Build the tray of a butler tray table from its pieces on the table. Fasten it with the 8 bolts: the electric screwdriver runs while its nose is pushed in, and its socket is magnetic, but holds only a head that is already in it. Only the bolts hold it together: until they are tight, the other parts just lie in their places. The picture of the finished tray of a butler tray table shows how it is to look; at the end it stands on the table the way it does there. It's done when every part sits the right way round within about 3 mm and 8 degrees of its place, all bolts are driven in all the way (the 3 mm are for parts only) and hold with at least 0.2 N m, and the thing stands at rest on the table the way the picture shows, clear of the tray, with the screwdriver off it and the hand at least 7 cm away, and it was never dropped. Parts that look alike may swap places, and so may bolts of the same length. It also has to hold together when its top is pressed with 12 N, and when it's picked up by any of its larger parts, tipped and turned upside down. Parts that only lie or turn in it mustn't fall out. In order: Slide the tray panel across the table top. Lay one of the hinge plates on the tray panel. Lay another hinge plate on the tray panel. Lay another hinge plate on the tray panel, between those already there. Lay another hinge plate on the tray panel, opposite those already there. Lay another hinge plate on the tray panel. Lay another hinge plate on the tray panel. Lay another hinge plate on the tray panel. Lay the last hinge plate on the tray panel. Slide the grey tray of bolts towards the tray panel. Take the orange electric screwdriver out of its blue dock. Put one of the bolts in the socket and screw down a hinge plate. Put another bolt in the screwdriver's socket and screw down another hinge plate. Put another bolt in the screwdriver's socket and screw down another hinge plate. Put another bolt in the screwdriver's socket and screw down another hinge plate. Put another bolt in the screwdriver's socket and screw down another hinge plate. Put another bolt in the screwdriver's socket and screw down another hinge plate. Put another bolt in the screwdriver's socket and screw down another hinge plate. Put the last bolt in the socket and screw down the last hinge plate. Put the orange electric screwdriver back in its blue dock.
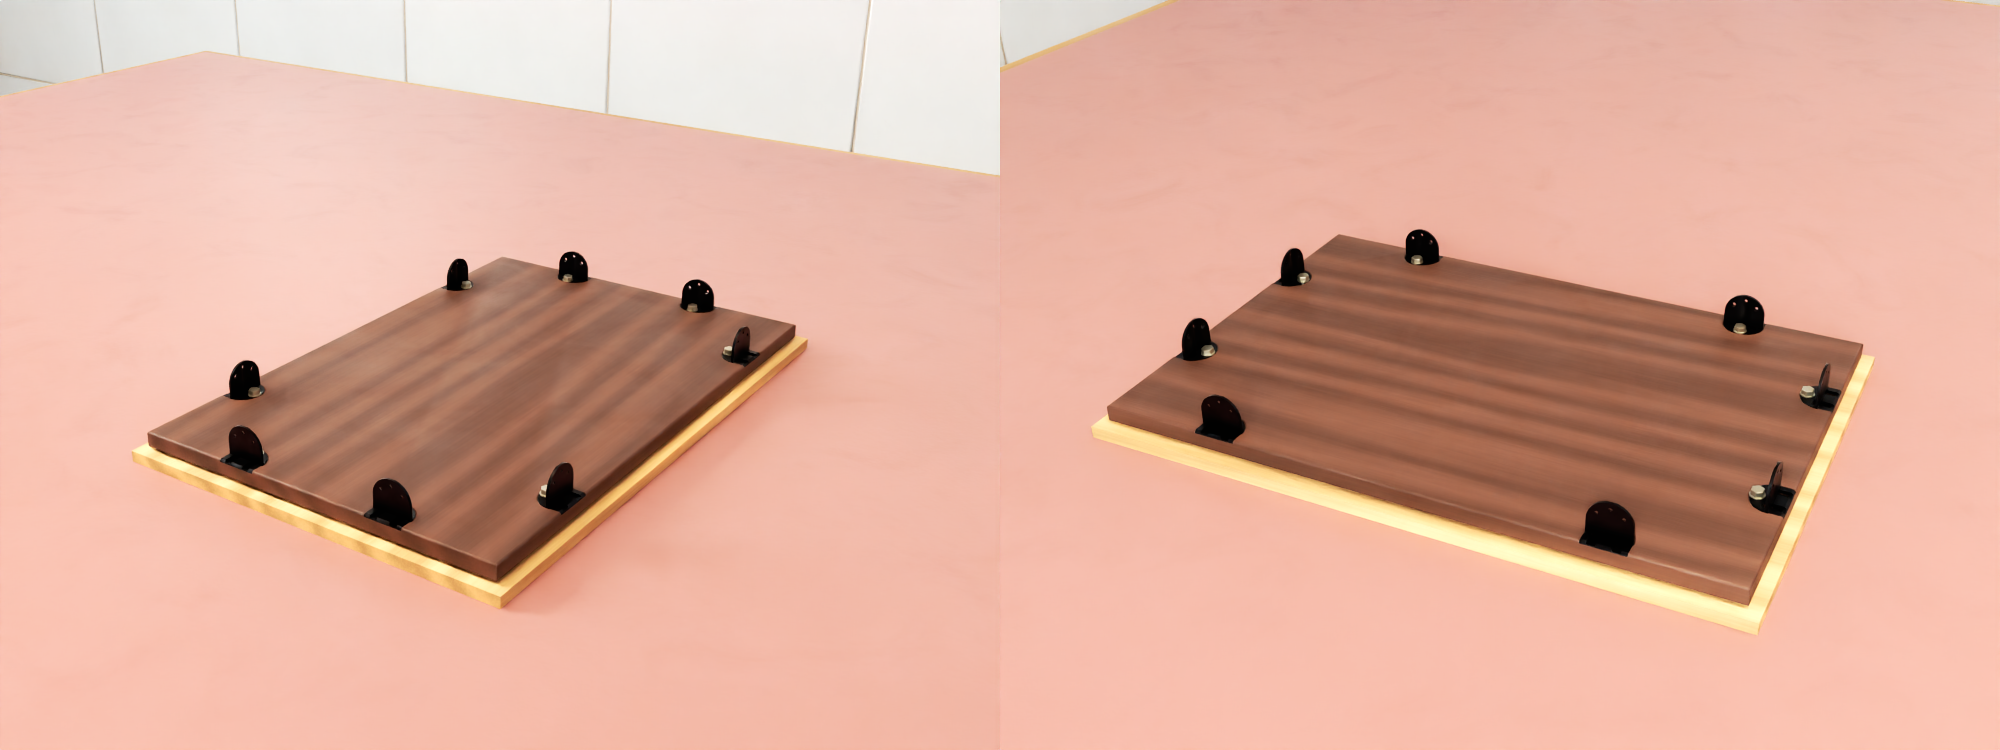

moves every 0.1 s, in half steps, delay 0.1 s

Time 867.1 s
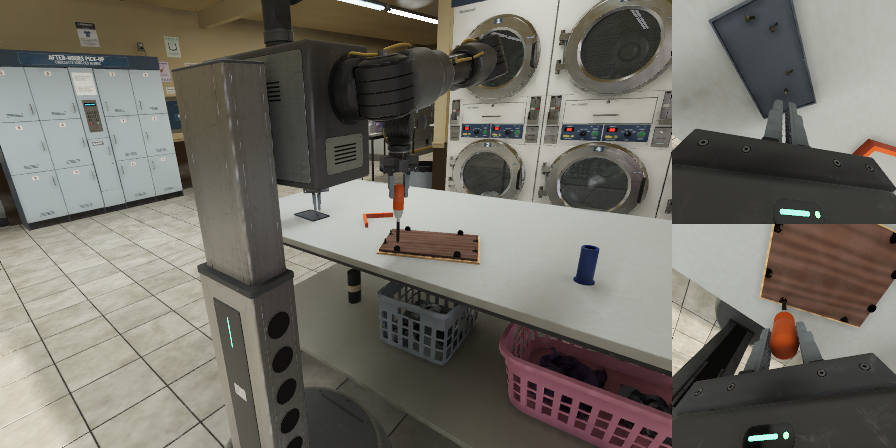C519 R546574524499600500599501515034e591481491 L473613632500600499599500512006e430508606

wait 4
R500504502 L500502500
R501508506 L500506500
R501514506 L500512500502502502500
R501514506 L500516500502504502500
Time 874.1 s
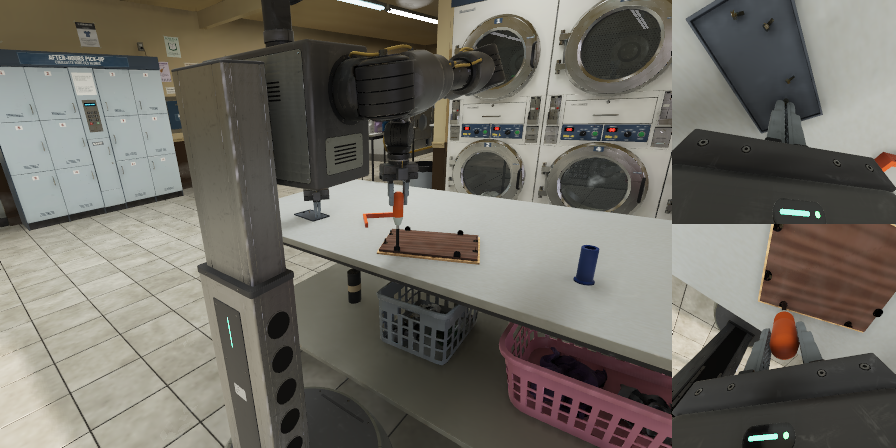C519 R545580525499600500599501515034e591486493 L473622633500600500600500510002e433514604

R500508500 L500494500
R500510500 L502482500
R500512500 L505466497500502500500
R502512500 L508454492500508498500
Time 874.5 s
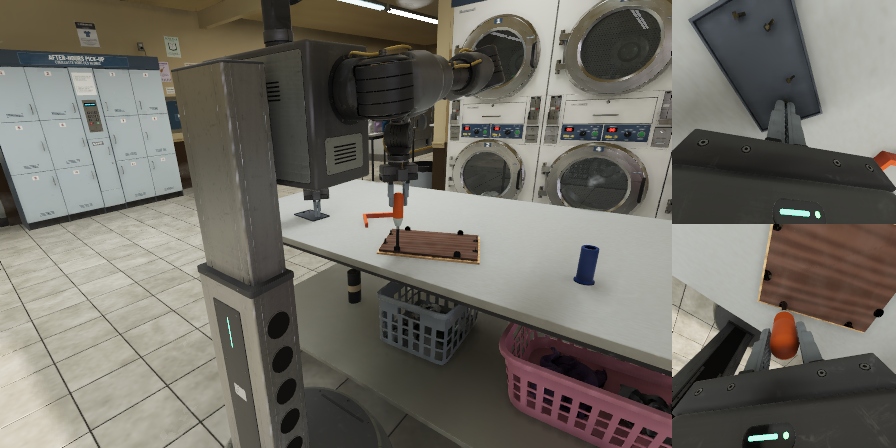C519 R545581525500600500599500515034e590487493 L473620633500600500600500510002e433513605

R502512500 L518452480497518497500e489460506
R502512500 L531460464494528493500
R500512500 L553478445492542490500
L569496432491552488500
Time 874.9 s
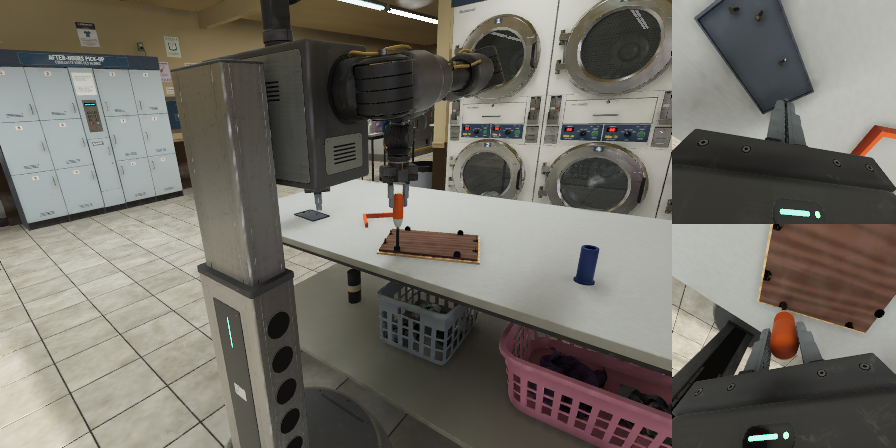C519 R545582525499600500599501516034e591487493 L477611629503600499600497498002e431506606

R500512500 L579502421492560483500
L576502420494560481500
L578502417495562479500
L578500417495562479500e532502495
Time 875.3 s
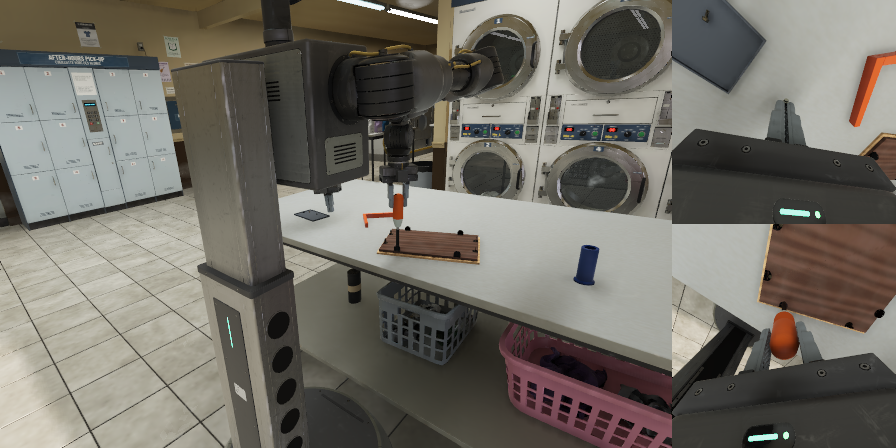C519 R545582525499600500599501516034e590487493 L491611614511599491591486461002e435506606

L576500420497562476500
L577500424498560474500
L578502425500558473500
L581502423502560473500
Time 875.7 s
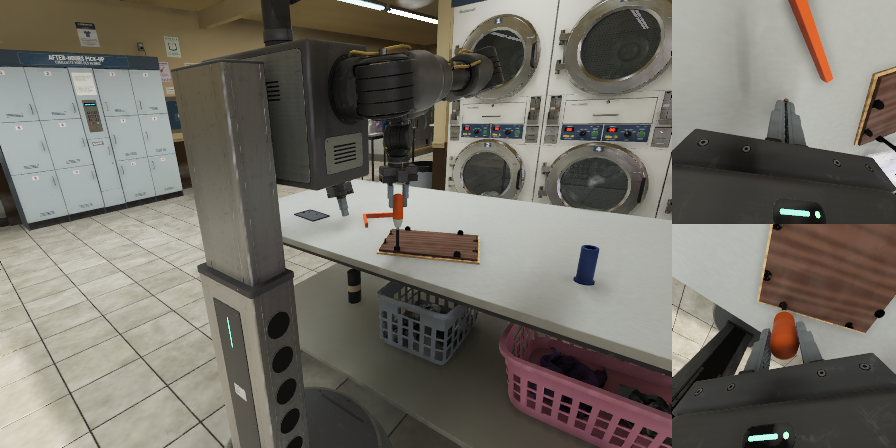C519 R545582525499600500599500516034e590488493 L506611597521596482563473427002e441508605

L583504422504558471500e550510487
L581504423506556470500
L579502421508556470500
L576502420507556468500
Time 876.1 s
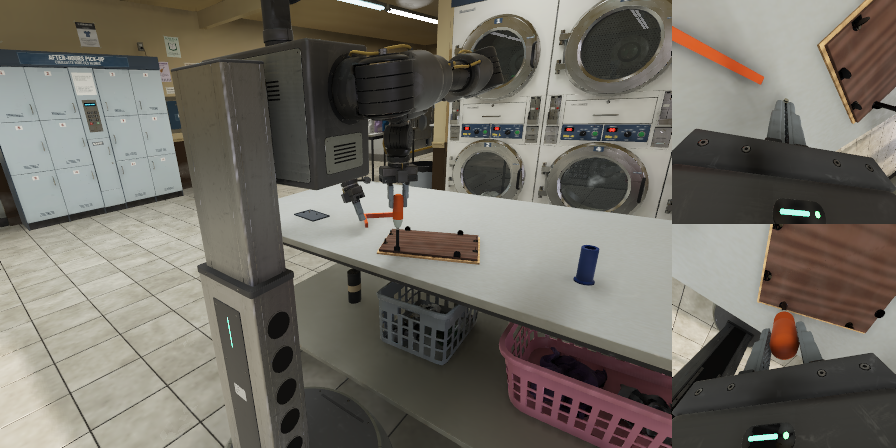C519 R545582525500600500599500516034e590488493 L523612582531592474522467408002e451510602

L577502422509556465500
L577504422511554465500
L576500420512552462500
L576498418514550462500
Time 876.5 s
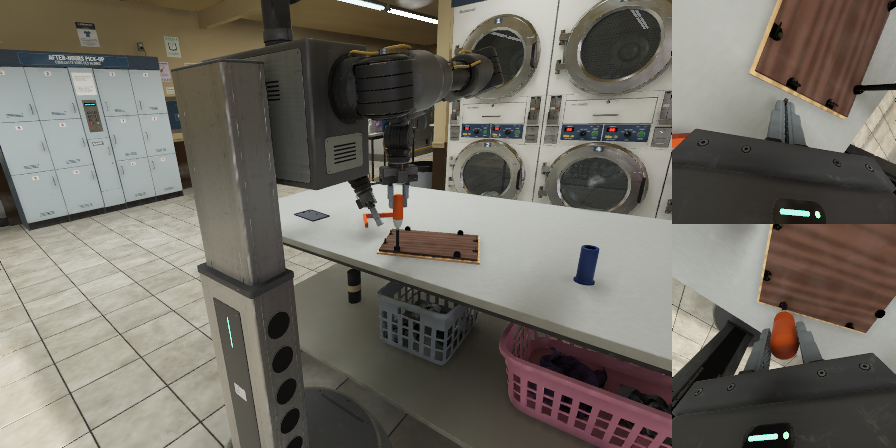C519 R545582525500600500599500516034e590488493 L538612565540585466478473406002e461514597

L573500420515548464500
L567508432513542466500
L550516450510532473500
L535522464508522480500
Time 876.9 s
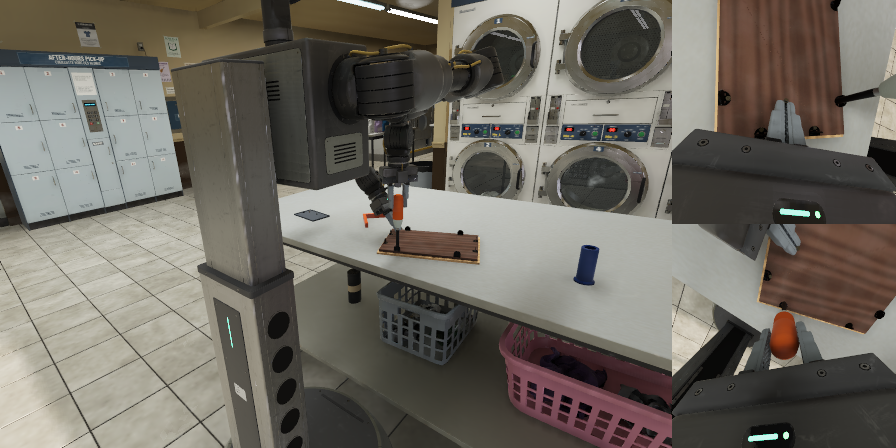C519 R545582525500600500599500517034e590488493 L553612550547578459443491418002e471519591

R500508500500502500500 L518522480506512489500
L508524488
L503516497e508506492
L500508500
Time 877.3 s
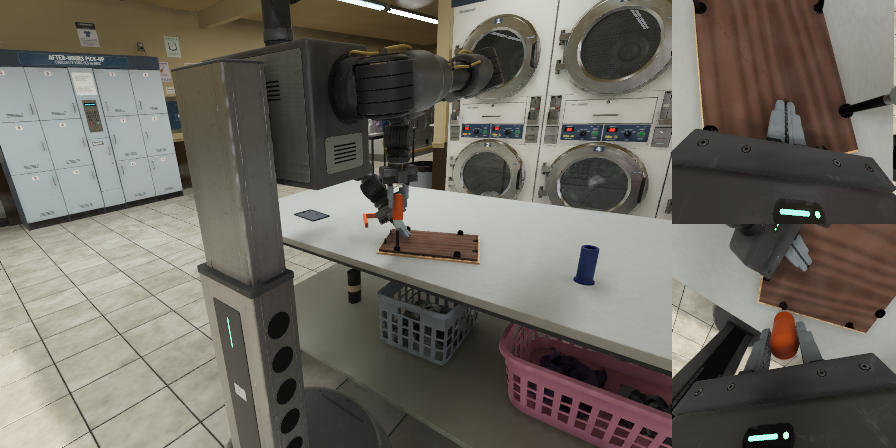C519 R545582525500600500599500515034e590488493 L558616544550575457434501425002e475524587

hold
hold
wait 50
R502504500
R502496500
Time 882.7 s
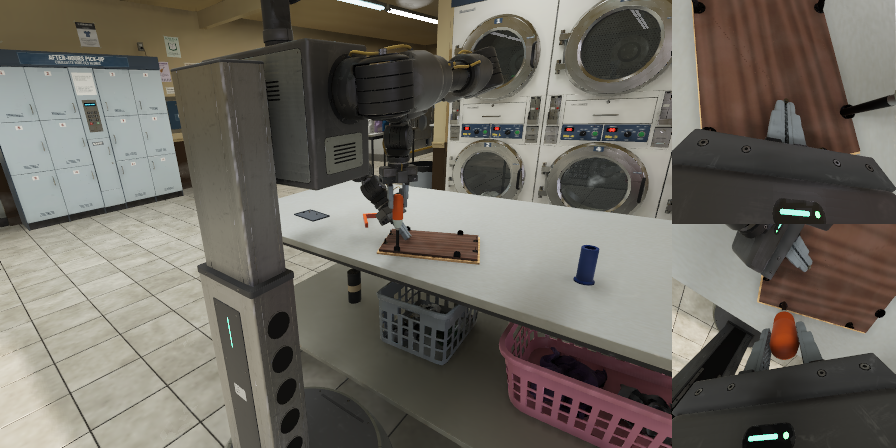C519 R545582525500600500599500515034e590488493 L558617544551575457434501425002e476524587

R500484502
R501466504e498468498
R503446503500504502500
R509436496503512505500
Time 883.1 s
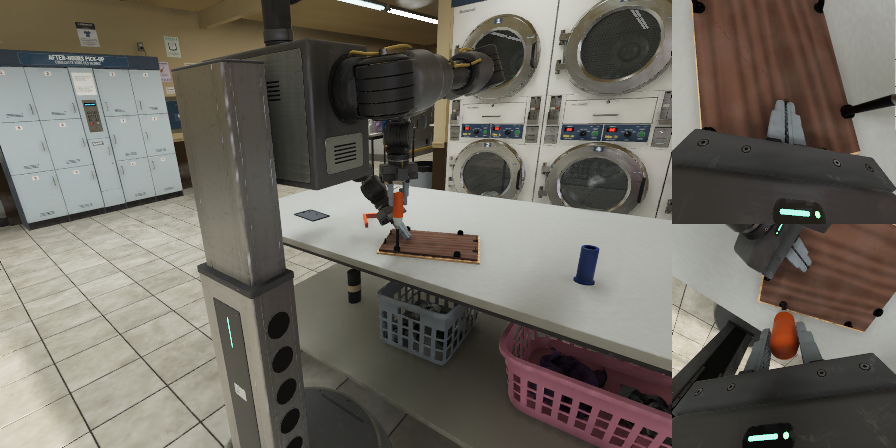C519 R545579525499600500599500515034e590485493 L558617544550575456434500425002e476523587

R521442485509526512500
R540454477513540522500
R557468469515554530500
R565480461514562536500 L498498502
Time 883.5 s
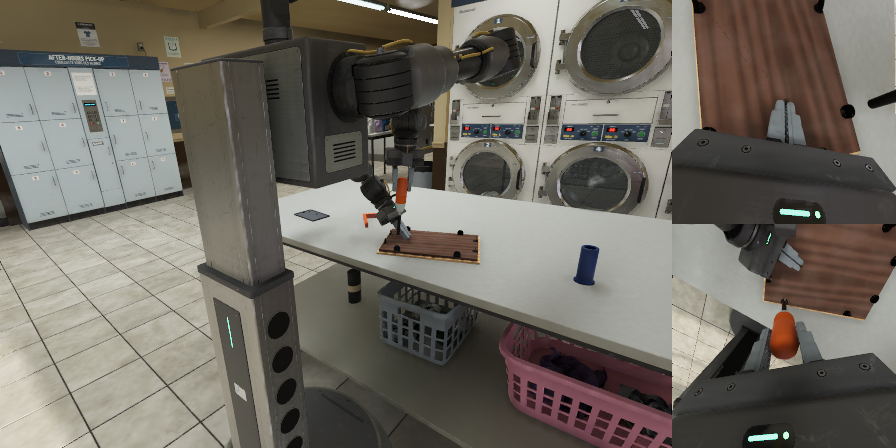C519 R549568523492599506600508499034e599479482 L558617544551574456434501425002e476523586

R567486459513568542500 L498488498
R565492459510570547500e563548322 L496474493
R560498464506566548500 L494464481
R551510470504556546500 L489460468
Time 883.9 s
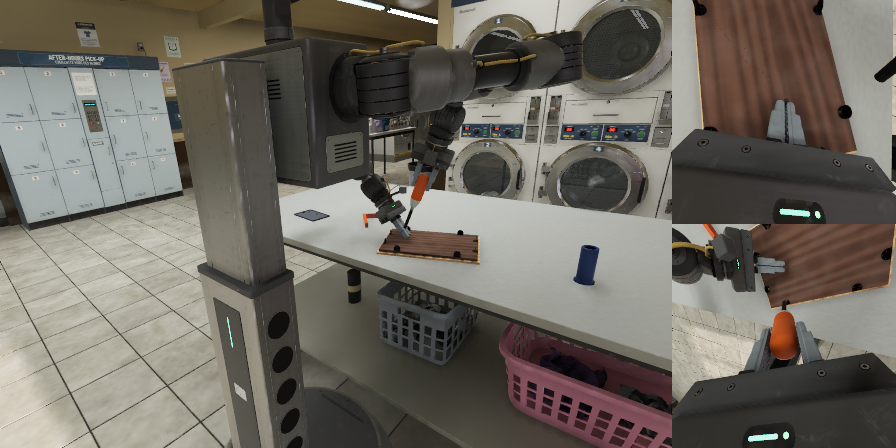C519 R564565515469591526579540453034e617489441 L557614543550575457435501424002e475521588

R537516484502544538500 L487462458
R523524493500530527500 L485472452
R509520502500518516500 L486480454
R497516507 L488486464
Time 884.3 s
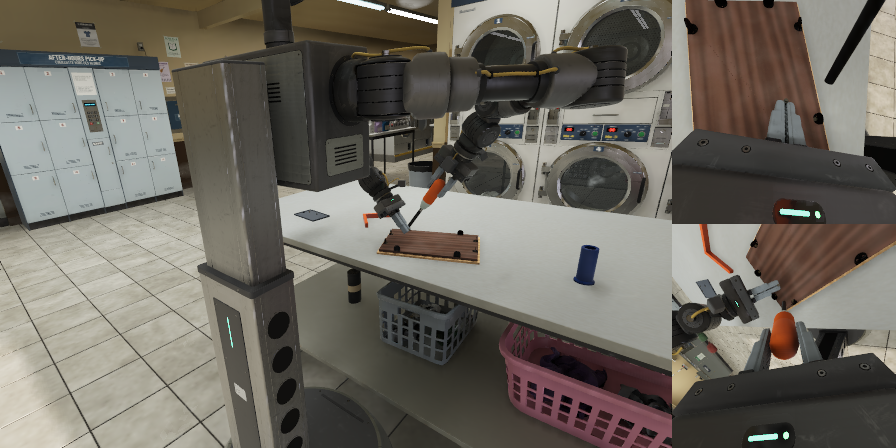C519 R571568511457582537552556436034e618497428 L555607536550575457435501424002e475517589

R493510506 L490492475
R495504503500500500500 L495496487
hold
hold
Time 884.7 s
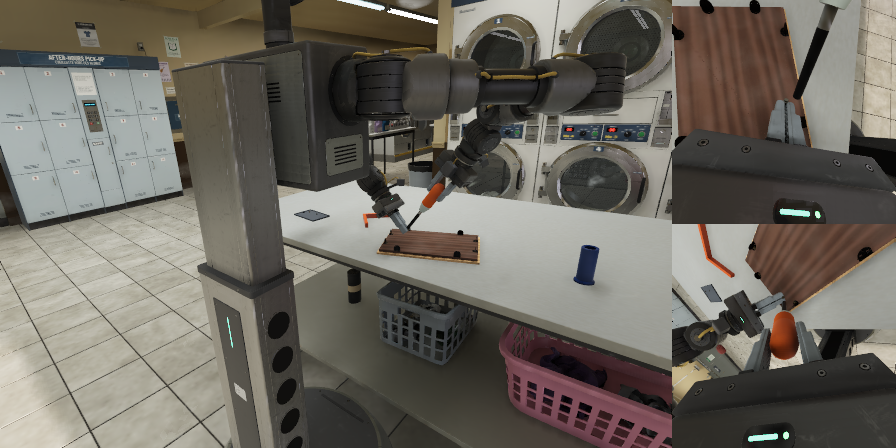C519 R570570512456581538549557434034e618499428 L553606530550575457435500424002e476517589

hold
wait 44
R500498502
R503500505
R506502509
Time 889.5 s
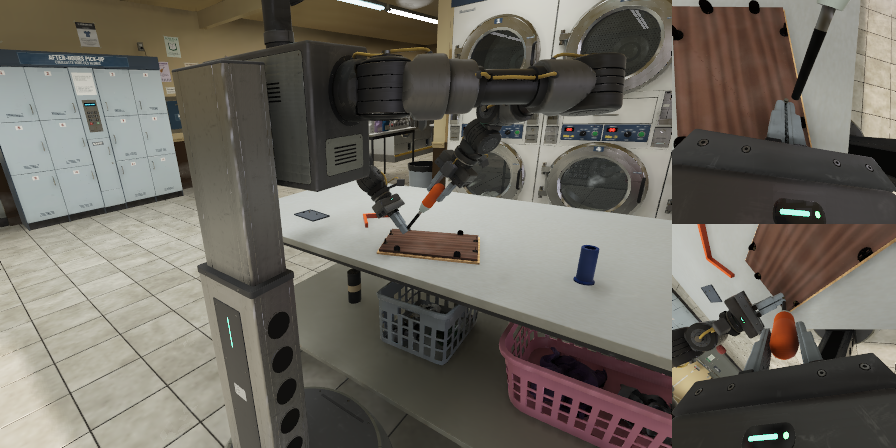C519 R570570513456581538548557434034e618499428 L553606530550575457435500424002e476517589

R506504509
R506504507
R503502503 L500498500
R500500502
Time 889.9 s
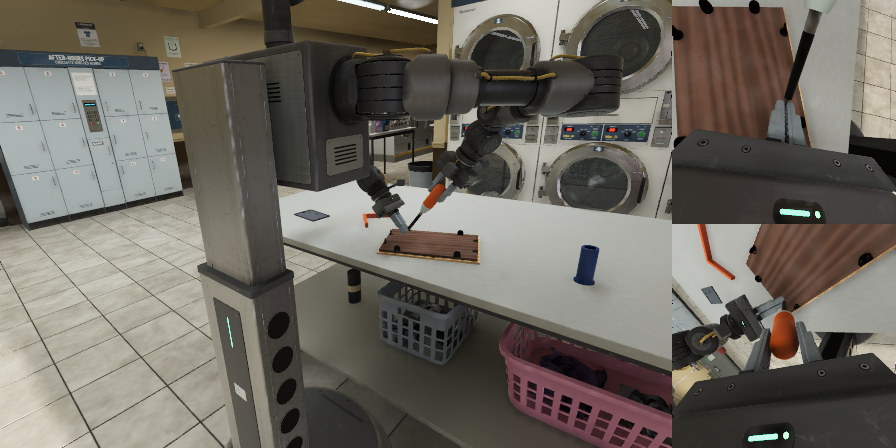C519 R572572514456581538549557434034e618499429 L554606530550575457435500424002e476517589

hold
hold
R500498500
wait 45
R500500500
R498500500
R498502502
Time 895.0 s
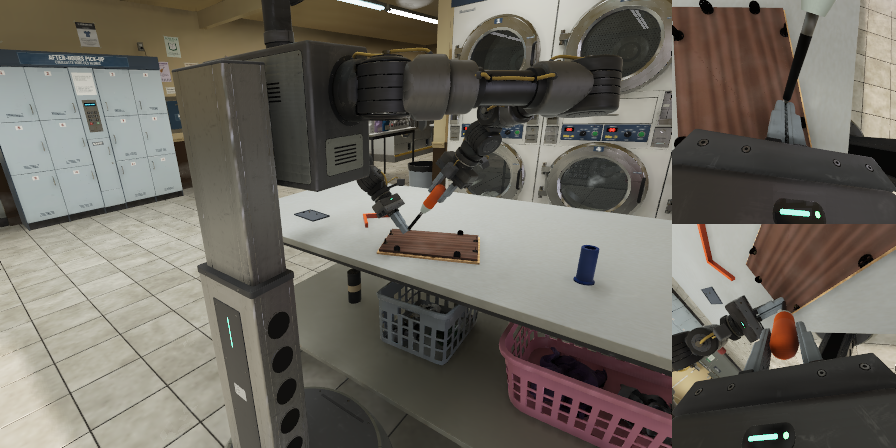C519 R572572515456581538548557434034e618500430 L554605530550575457435500424002e476517589

R497500503507486494500
R498500500521462483500
R498498500535440472500
R498496500541424464500
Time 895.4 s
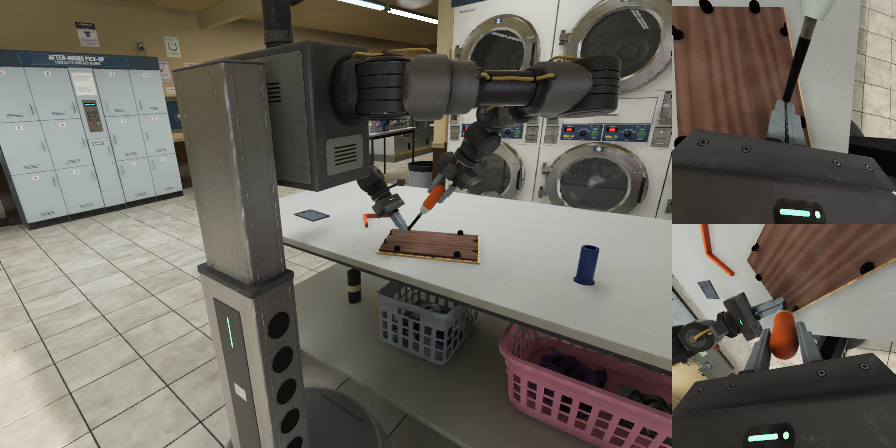C519 R571572515456581538558558443034e618500430 L554606530550575457435500424002e476517589

R498496500545418461500
R498498500547414461500e501486506
R498500500545416461500
R500498500543420462500
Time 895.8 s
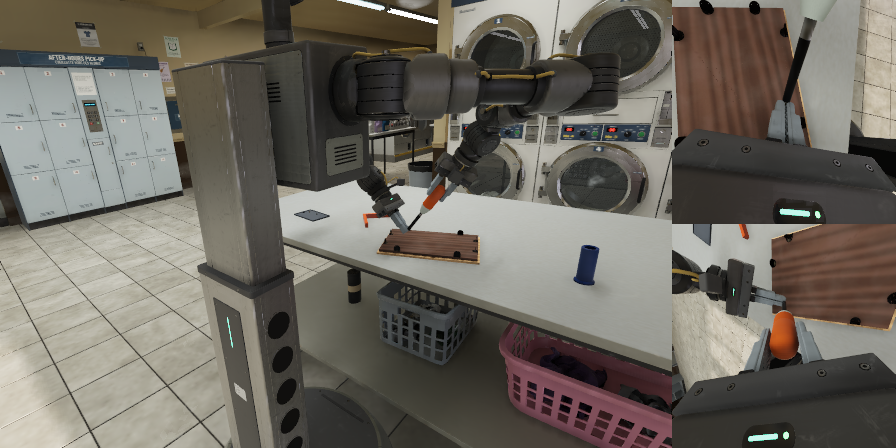C519 R571572515456581538588547502034e618498431 L554605530550575457435500424001e476517589

R500500500536434469500
R500498500528450477500
R500498500515470486500
R500498500507488492500
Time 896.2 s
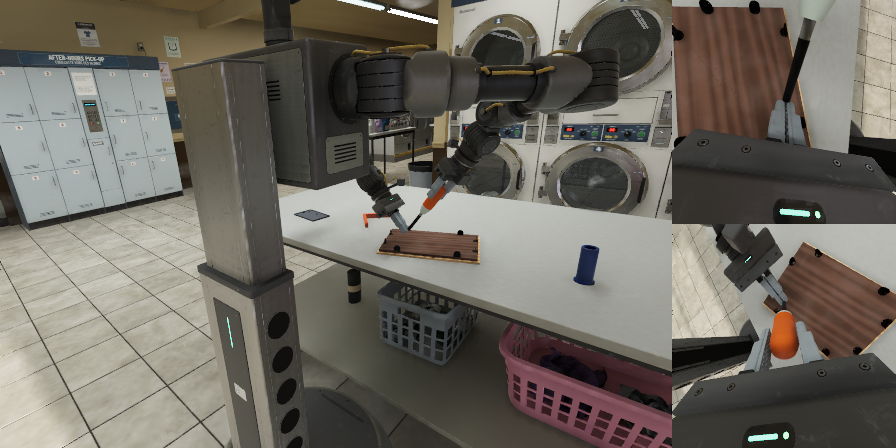C519 R571572515456581538583521552034e618497432 L554605530550575457435500424001e476517589

hold
hold
hold
hold
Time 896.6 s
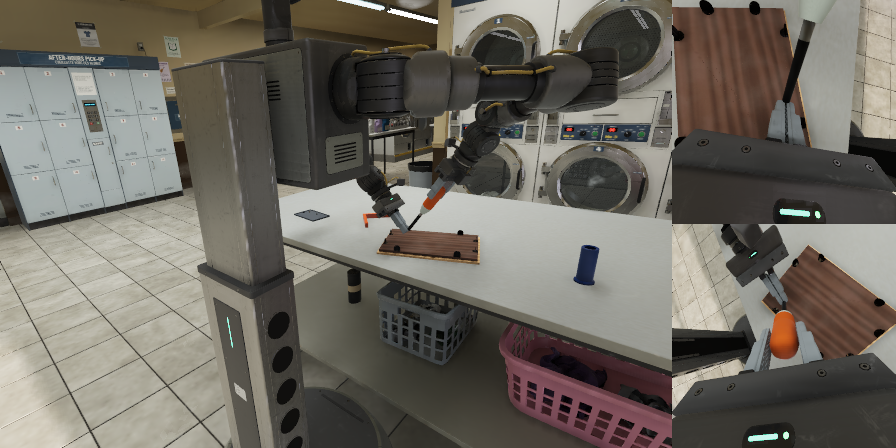C519 R571572515456582537580517557034e618497432 L554605530550575457435500424001e476517589

hold
hold
hold
hold
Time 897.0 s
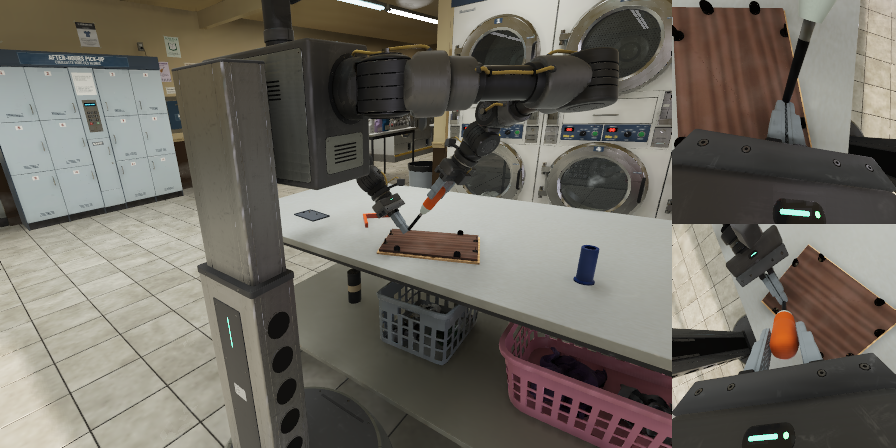C519 R571572515456582537580517557034e618497432 L554605530550575457435500424001e476517589

hold
hold
hold
hold
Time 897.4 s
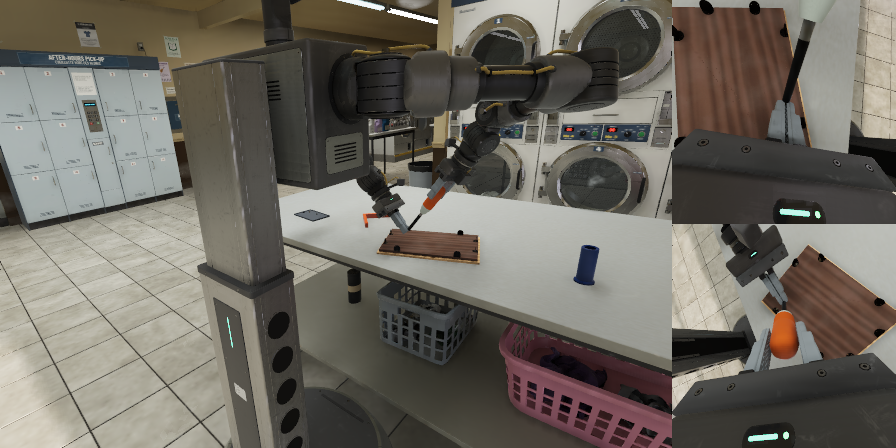C519 R571572515456582537580517557034e618497432 L554605530550575457435500424001e476517589

hold
hold
hold
hold
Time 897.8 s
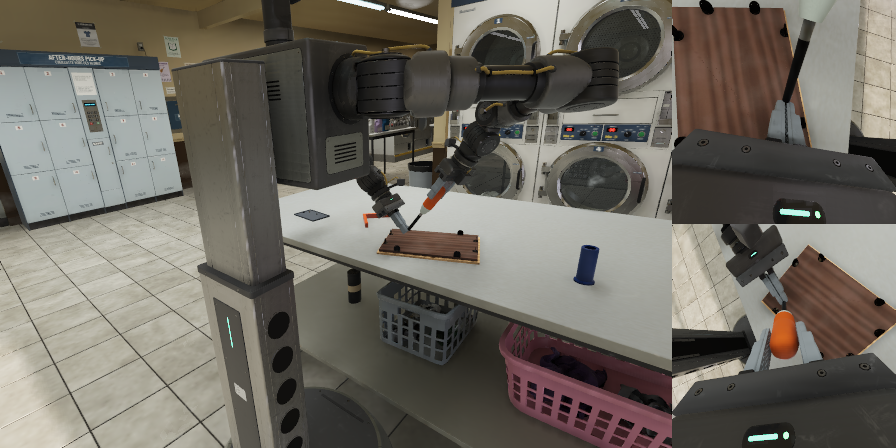C519 R571572515456582537580517557034e618497432 L554605530550575457435500424001e476517589

hold
hold
hold
hold
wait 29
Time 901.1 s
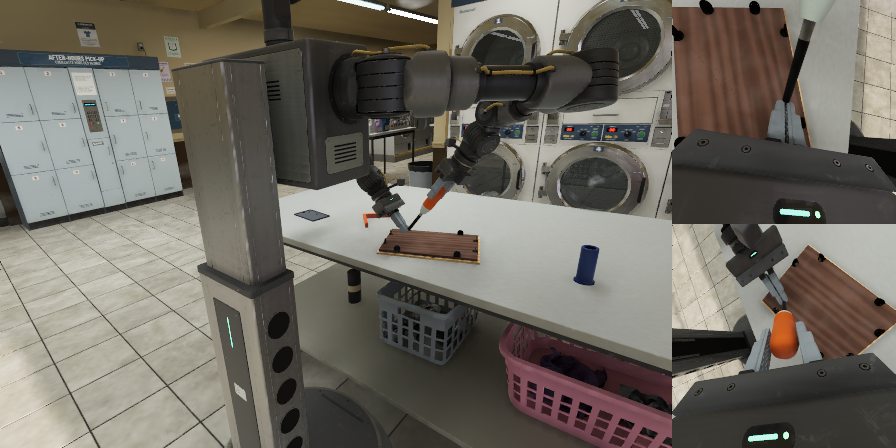C519 R571572515456582537580517557034e618497432 L554605530550575457435500424002e476517589

hold
hold
L498500500500500500515
L498500500500500500506
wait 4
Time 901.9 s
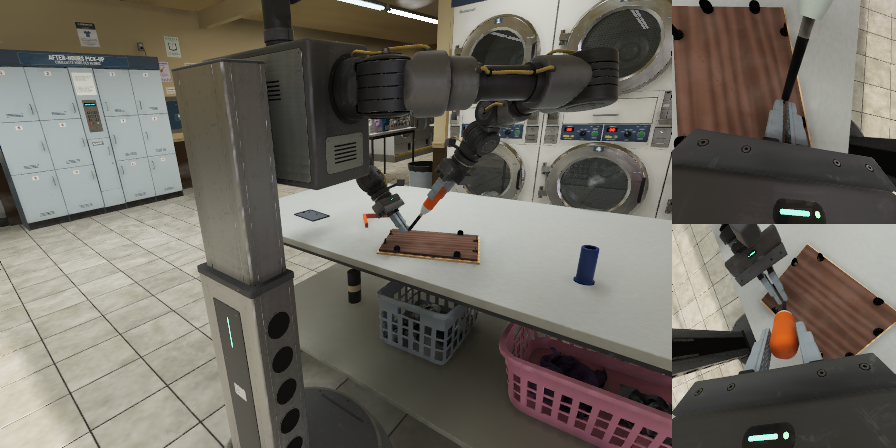C519 R571572515457582537581517557034e618497432 L553606530550575457435500424005e476517589

hold
R502492498 L498494500
R503486493 L493488504
R510478488500500498500 L485480514497496503500
R517472482495504497500 L473476526493490508500
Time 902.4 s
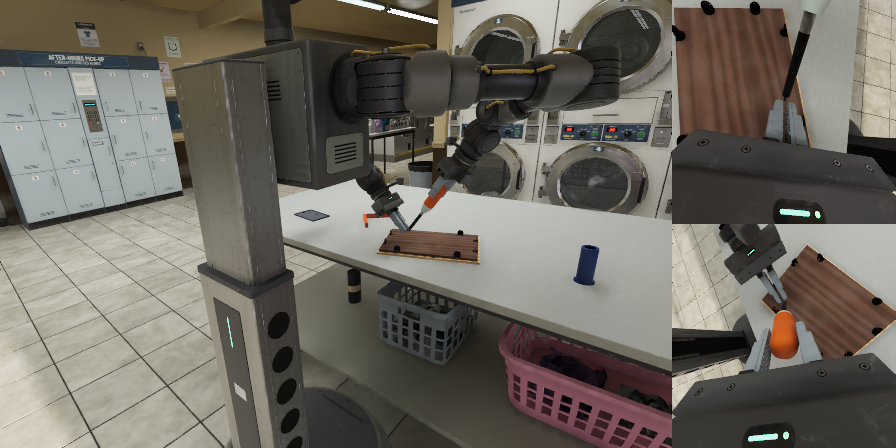C519 R572571514457582537581517557034e618496431 L553604531550575457435500424005e475516589

R527468482486510493500 L463478545487476517500
R533472482477514487500 L452482560479460527500
R538480486469520480500e493446541 L445490574471444537500
R538490487464526477500 L442500580467432544500
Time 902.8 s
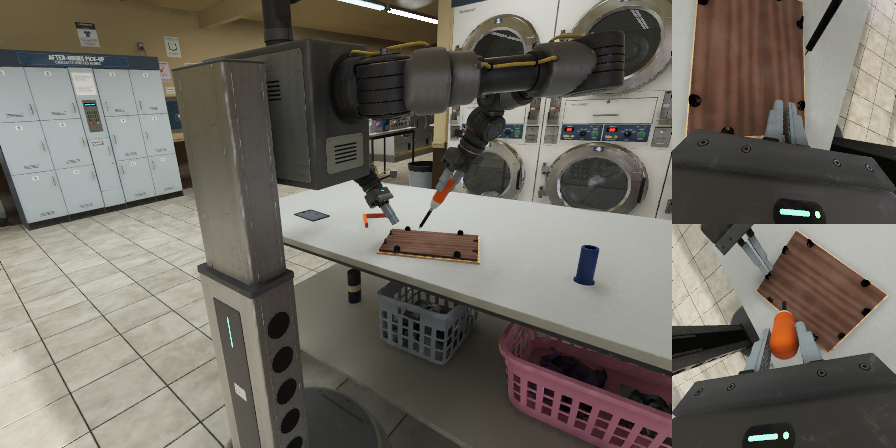C519 R578566510465589530585517549034e618490431 L545600540548577459453483413005e467512595

R539498489463530473500 L439506585466422549500e442490525
R535502490465530471500 L439506583466418551500
R531512491469528472500 L439508583468416548500
R525524492472524475500 L440512583469416546500
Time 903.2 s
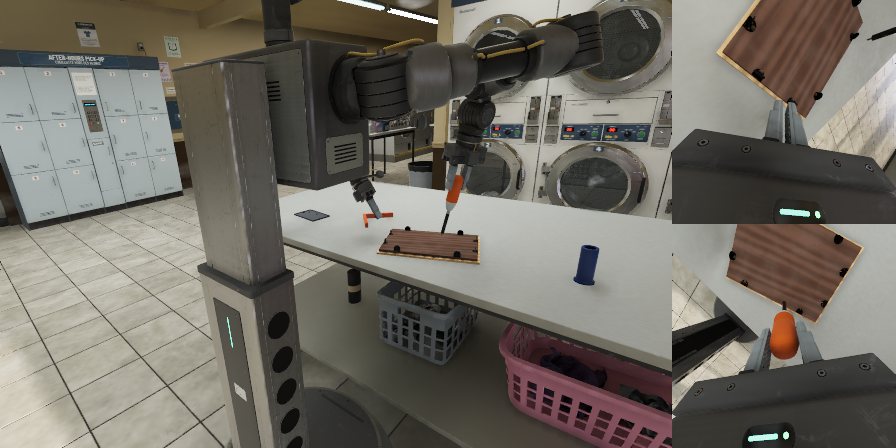C519 R585566508487598512596510527034e615480443 L533601557542583464513455411005e455510601

R520528498481518480500 L443510584471414543500
R514530497487510487500 L441514587471412543500
R507526496494506493500 L439514585475412542500e459496509
R503520497 L439514585477412542500
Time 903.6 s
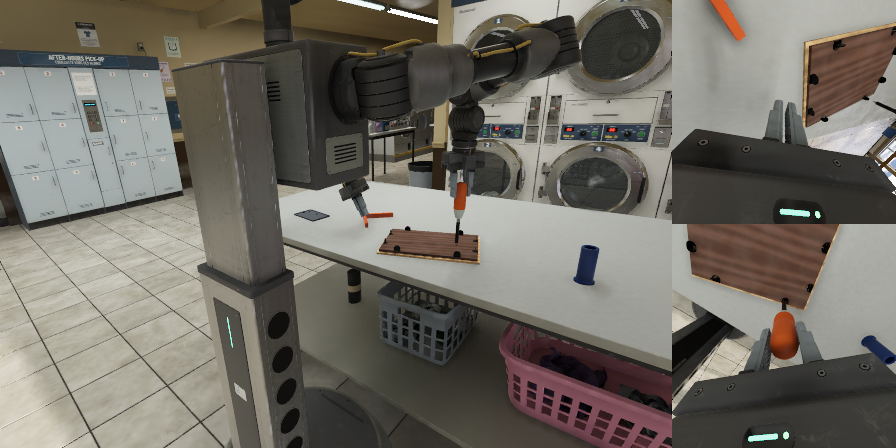C519 R589572508499600500599501516034e612480455 L521604575536588469572453448005e444511604

L441512585478410540500
R500502500 L439516587480408537500
L440512589481406535500
L438508590485406534500
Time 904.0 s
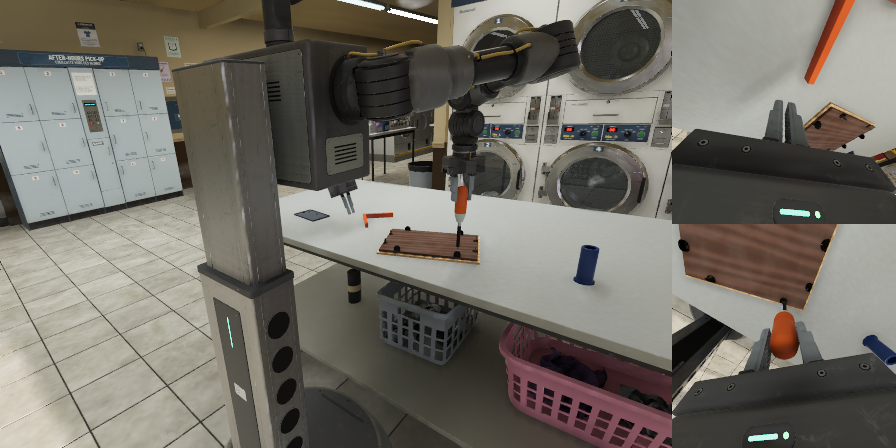C519 R589574508500600500599500515034e612481456 L509606592528593476596474510005e436511605

L437508588487406532500e476496503
L441510585488406529500
L439510585488404529500
L437506586490404529500
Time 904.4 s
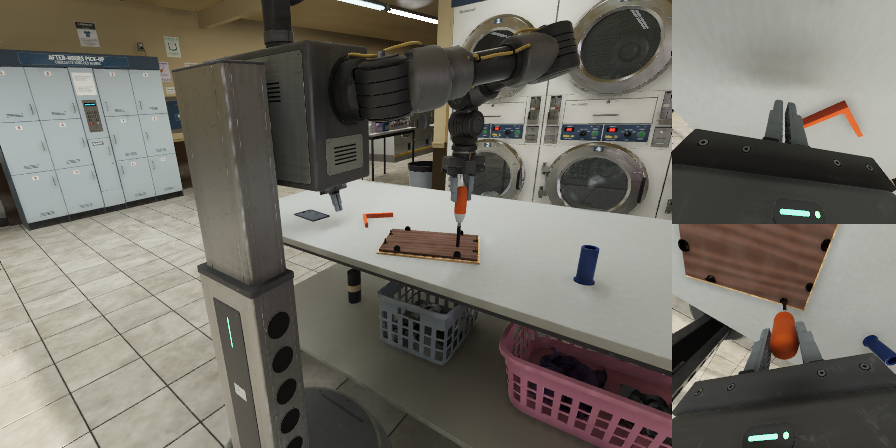C519 R589574508500600500599500515034e612482456 L496608610521596483572497570005e430511605

L437506586493404526500
L439508583495404524500
L437510584497400523500
L437508586498402521500
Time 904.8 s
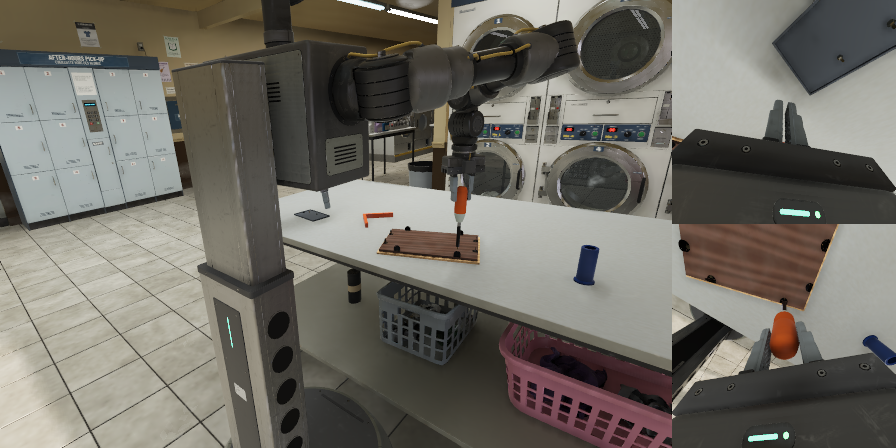C519 R589574508500600500599500515034e612482456 L484610627513598489511510599005e429513605

L437508588502402520500
L439508585504402518500
L445508578505408515500
L452504570505420511500
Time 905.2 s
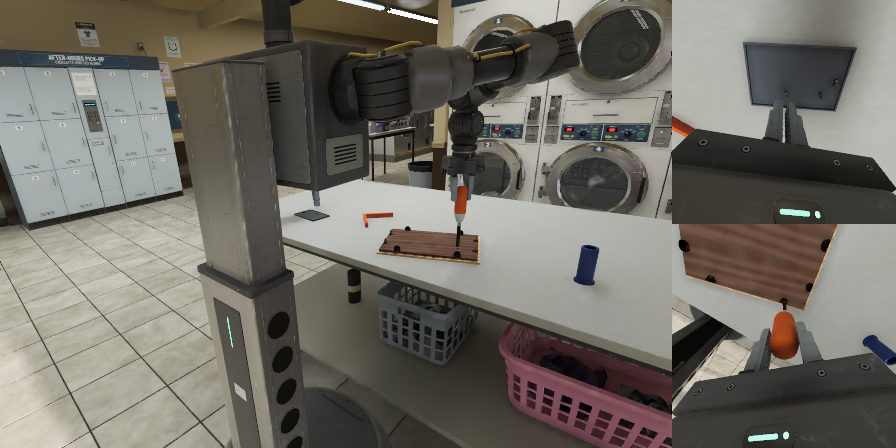C519 R589574508500600500599500515034e612482456 L471611645505600496444506583005e432516604

L463504553504438509500
L475504536506458507500e553510488
L488502521505478503500
hold
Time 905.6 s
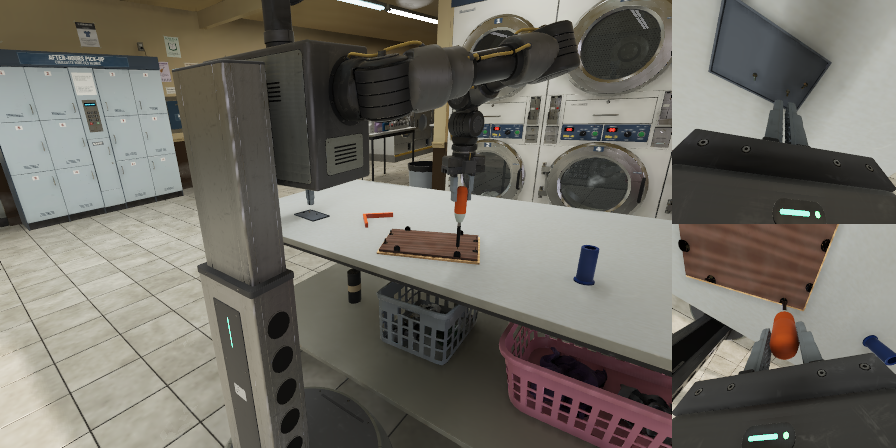C519 R589574508500600500599500515034e612482456 L464612655501600500416501554005e444520602

L500500502
hold
hold
hold
hold
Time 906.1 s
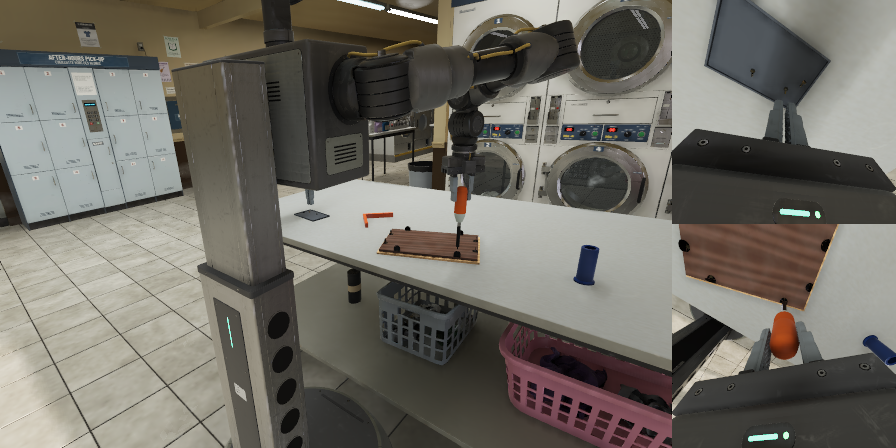C519 R589574508500600500599500515034e612481456 L464612655501600500415500553005e445520601

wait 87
R500502500 L500502498
R501506504 L500506498
R501512504 L498512498500500502500e515512495
R501514504 L498518498e526518490
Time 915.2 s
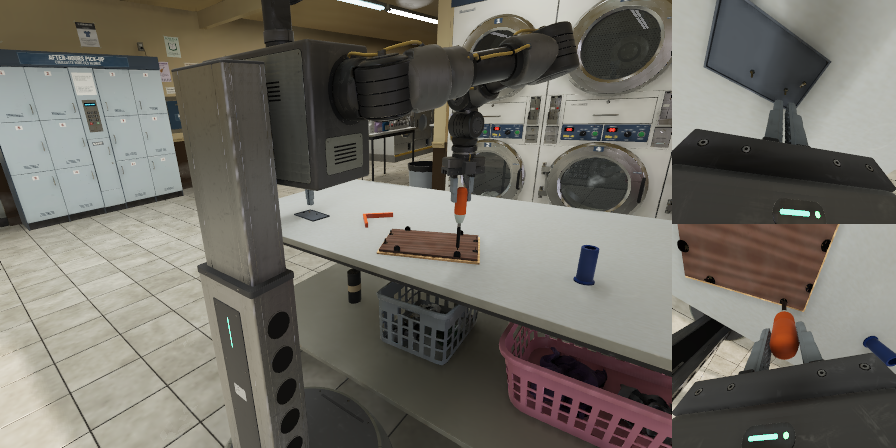C519 R589575508500600500599500515034e612482457 L464613655501600500415500553005e445520601

R500516500 L500524498
R500512500 L502526498498500500500
R500508498 L500524498
R498504498 L500518500
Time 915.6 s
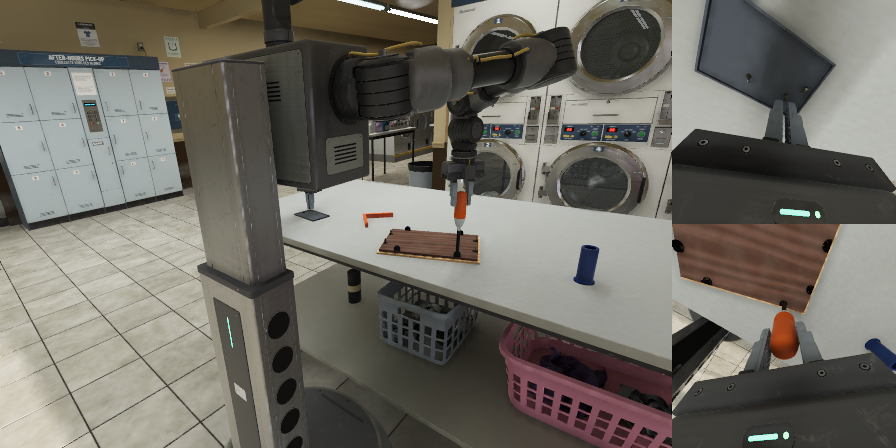C519 R589578508500600500599500515034e612484458 L464618655500600499415500553005e451524598

R498502498 L498514500
R498502498 L498512498
R500502500 L498508498
L500506498
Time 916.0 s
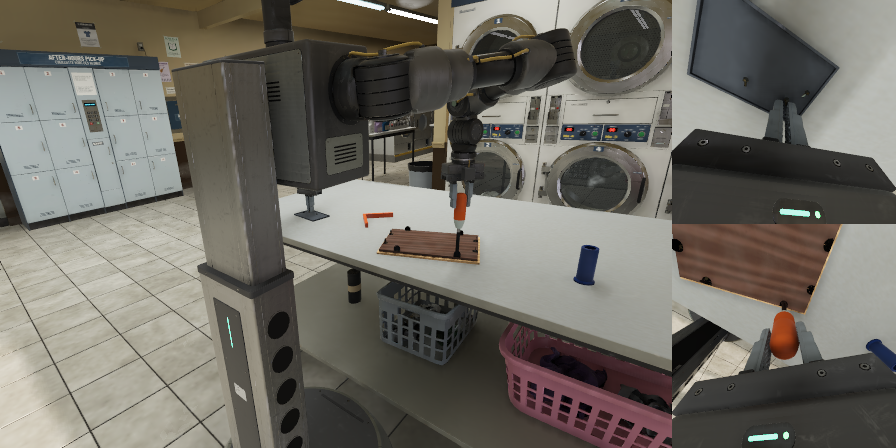C519 R589579508500600500599500515034e612485458 L464621654500600499415500553005e452527597

R500500500 L500504500
R500502498 L500504500
hold
hold
